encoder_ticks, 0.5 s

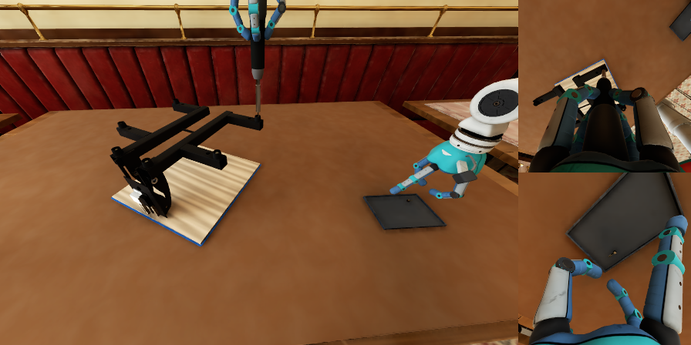R joints 65 45 -91 64 -90 59 -169, 528 -325 807, 0 0 -100, 93 36 0, 15, tips 0 -14 111, 93 0 111, 0 14 111, -96 0 108. L joints 96 28 -79 52 -80 90 -42, 585 111 1099, 0 -3 -100, 9 -100 3, 22, tips 0 17 122, 17 0 123, 0 -18 122, -17 0 123. Torso joints 522. Base. Head 12 42. Camera 159 17 1123, 73 16 -67, 21 -98 0
2791,2564,1013,2777,1028,2718,131,15,0,-14,111,93,0,111,0,14,111,-96,0,108,3137,2363,1154,2635,1140,3071,1571,22,0,17,122,17,0,123,0,-18,122,-17,0,123,522,0,0,2048,2185,2526

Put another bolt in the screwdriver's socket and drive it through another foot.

2791,2565,1012,2778,1028,2718,131,15,0,-14,111,96,0,109,0,14,111,-96,0,108,3134,2365,1153,2642,1139,3068,1575,7,0,-11,103,-24,-4,87,1,23,85,23,-5,90,522,0,0,2048,2187,2525
